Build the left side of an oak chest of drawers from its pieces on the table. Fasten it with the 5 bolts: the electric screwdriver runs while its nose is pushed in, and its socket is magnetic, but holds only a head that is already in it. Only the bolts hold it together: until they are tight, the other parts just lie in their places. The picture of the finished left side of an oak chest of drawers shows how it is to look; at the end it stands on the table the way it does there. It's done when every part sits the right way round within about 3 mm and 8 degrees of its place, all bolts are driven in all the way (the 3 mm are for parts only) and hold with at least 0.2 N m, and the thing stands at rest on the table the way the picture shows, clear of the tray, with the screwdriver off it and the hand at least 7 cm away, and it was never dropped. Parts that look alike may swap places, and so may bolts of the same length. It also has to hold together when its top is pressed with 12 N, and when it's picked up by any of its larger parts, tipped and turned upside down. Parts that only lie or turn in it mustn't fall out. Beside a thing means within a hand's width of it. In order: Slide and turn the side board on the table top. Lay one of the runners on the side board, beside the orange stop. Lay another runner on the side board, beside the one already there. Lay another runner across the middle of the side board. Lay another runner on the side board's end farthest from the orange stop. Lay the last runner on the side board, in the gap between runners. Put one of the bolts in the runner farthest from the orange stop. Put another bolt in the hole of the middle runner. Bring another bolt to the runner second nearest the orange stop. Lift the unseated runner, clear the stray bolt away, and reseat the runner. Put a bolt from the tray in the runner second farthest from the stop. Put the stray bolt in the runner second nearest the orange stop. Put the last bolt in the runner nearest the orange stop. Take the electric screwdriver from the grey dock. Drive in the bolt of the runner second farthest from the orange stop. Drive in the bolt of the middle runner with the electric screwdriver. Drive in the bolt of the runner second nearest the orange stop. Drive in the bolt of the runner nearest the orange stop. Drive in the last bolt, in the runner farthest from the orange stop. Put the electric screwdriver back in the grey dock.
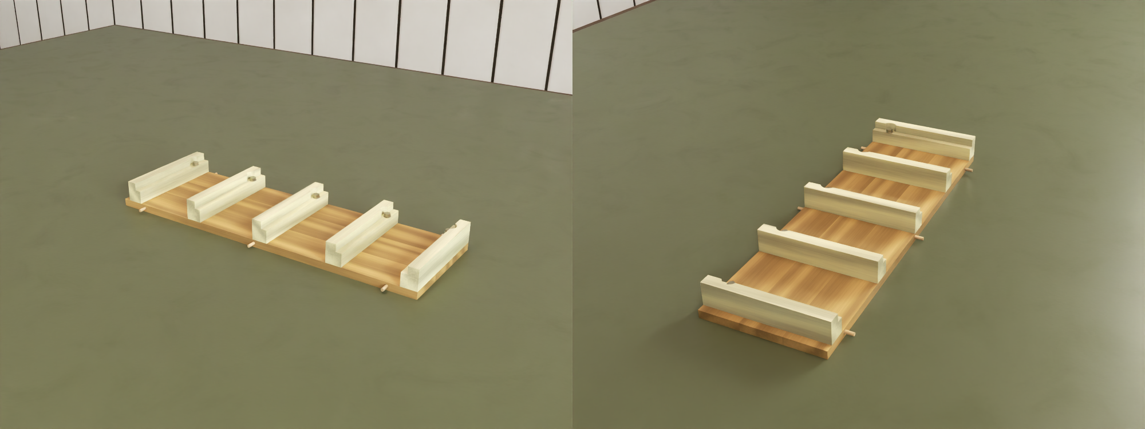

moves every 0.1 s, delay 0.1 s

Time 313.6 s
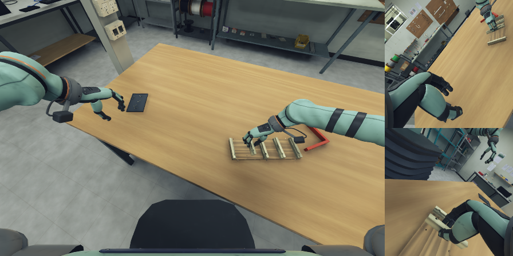C556 R562628313497599485400498507010t513526605i518549606m504550605e624554266 L437582321500600500441500419036t513485605i518436605m503436605e366542255 E500548

hold
Ri499492497
hold
hold
hold
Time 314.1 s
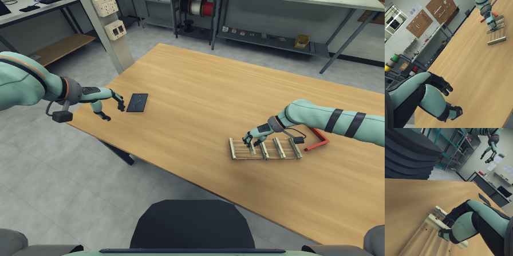C556 R562628313497599485400498507010t513526605i518548606m504550605e624554266 L437582321500600500441500419036t513485604i518436605m503436605e366542255 E500548

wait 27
R500499499
R500501499
R501503499
R501507500500500501500
